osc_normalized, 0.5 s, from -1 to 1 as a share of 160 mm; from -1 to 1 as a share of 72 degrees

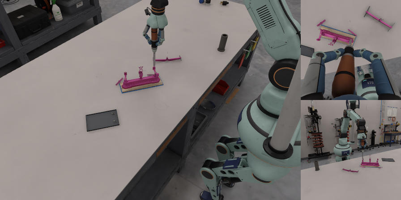R 547 4 231, 4 3 -100, -77 -64 -5, 21, tips 0 -26 145, 14 6 143, -14 7 143. Base. Camera -13 787 836, 42 -55 -73, -80 -60 -1

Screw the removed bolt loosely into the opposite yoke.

[0.007, 0.003, 0.006, 0.000, 0.000, 0.000, 0.91, 0.000, 0.000, 0.000, 0.000, 0.000, 0.000, 0.000, 0.000, 0.000, 0.000, 0.000, 0.000]
